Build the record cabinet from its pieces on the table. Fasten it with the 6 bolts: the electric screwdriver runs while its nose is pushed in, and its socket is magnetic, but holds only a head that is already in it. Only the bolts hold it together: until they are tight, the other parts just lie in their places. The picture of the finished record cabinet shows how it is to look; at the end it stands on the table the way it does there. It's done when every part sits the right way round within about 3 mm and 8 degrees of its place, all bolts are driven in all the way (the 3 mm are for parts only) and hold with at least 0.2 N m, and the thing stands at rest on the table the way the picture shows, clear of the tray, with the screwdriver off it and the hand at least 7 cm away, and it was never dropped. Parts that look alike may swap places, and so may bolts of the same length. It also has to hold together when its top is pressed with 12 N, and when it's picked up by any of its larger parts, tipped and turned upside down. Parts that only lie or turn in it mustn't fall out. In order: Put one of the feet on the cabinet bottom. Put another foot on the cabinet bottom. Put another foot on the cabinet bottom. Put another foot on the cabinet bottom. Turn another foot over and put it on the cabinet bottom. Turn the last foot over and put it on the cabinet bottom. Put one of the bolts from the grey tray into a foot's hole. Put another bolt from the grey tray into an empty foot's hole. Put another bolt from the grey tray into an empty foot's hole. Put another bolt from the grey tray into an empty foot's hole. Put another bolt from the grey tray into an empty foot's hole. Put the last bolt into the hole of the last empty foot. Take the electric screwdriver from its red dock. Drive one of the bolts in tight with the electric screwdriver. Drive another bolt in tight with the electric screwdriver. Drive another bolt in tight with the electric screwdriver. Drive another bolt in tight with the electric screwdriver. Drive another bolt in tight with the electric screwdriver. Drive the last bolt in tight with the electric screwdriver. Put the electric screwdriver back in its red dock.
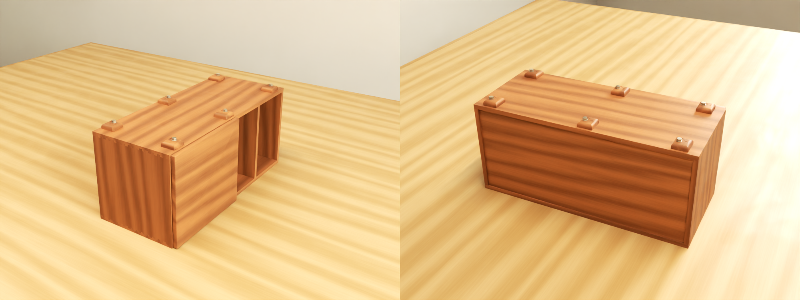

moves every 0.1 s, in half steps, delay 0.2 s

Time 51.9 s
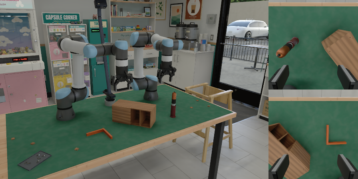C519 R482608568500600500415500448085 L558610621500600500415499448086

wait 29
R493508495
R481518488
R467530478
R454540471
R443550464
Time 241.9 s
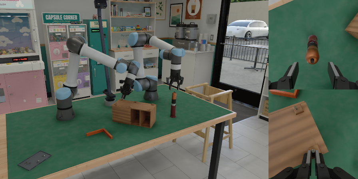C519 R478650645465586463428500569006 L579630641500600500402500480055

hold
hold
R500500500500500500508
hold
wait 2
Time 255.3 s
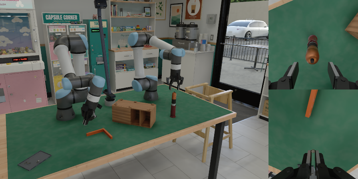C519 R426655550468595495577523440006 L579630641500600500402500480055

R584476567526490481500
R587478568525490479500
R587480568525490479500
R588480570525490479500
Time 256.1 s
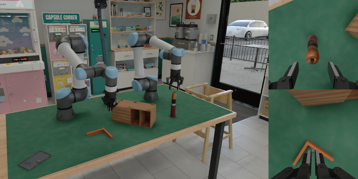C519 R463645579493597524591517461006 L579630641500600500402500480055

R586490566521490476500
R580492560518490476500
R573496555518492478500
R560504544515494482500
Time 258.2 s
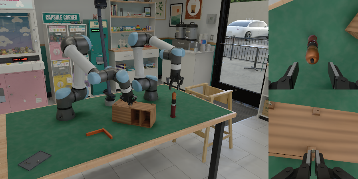C519 R494646605516585550597495476006 L579630641500600500402500480055

R502504499
R500504500
hold
R500502500
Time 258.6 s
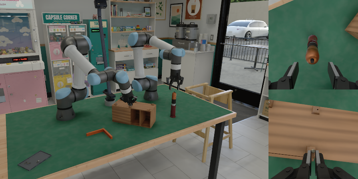C519 R494647605517585549597494476006 L579630641500600500402500480055

hold
R500502500
R500502500
R500502500
R500504500
hold
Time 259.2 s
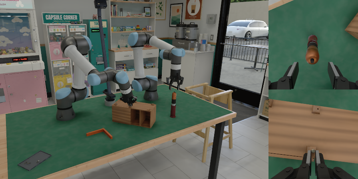C519 R494648605517585549597494476006 L579630641500600500402500480055

R500504500
R500504500
R500504500
hold
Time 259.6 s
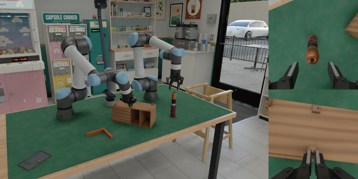C519 R494649605517585549597494476006 L579630641500600500402500480055

R500502500
hold
hold
hold
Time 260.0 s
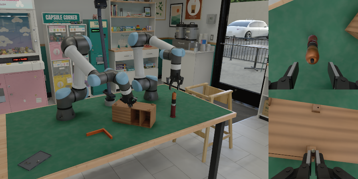C519 R494649605517585549597494476006 L579630641500600500402500480055

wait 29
R500500500500500500508
hold
hold
hold
R500496500
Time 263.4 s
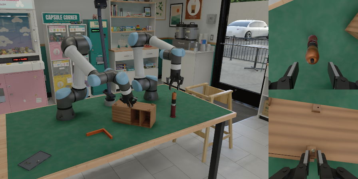C519 R494649605517585549597494476014 L579630641500600500402500480055

R500484500
R496472498501502502500
R482466485498508505500
R465470467499516510500
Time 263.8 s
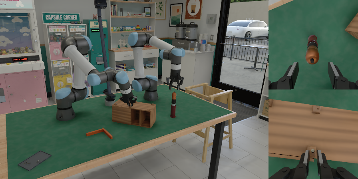C519 R494647605517585549597494476014 L579630641500600500402500480055

R445484451500524516500
R430498438499528519500
R426506434497530520500
R424510435496532521500
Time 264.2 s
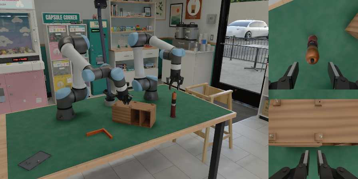C519 R485642597516587546593503463014 L579630641500600499402500480055

R424512435496534521500
R424512435497532520500
R426514434496532518500
R425516432495534519530
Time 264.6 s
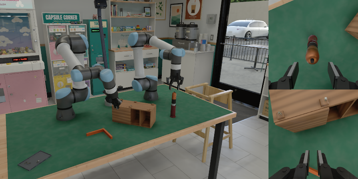C519 R468644582515590541580514441014 L579630641500600499402499480055

R425516432495534519500
R425516432496534518500
R426516434495534516500
R424516435495534516500
